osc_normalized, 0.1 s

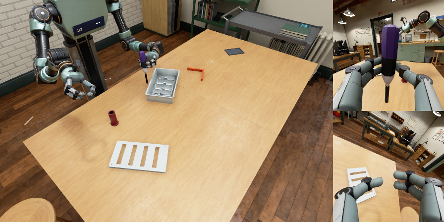R 701 -400 365, 92 -14 -36, 6 -87 49, 20, tips 0 -19 129, 12 18 131, -12 18 131. L 591 21 263, 38 -92 7, -91 -38 -13, 24, tips 0 21 146, 12 -20 147, -12 -20 146. Base. Camera 1319 -622 877, -46 52 -72, 76 65 -1

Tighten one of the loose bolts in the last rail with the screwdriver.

[0.000, 0.000, 0.000, 0.000, 0.000, 0.000, 0.69, 0.000, 0.000, 0.000, 0.000, 0.000, 0.000, 0.000, 0.000, 0.000, -0.013, 0.064, -0.044, 0.011, 0.028, 0.052, 0.85, 0.000, 0.000, 0.000, 0.000, 0.000, 0.000, 0.000, 0.000, 0.000, 0.000, 0.000, 0.000]
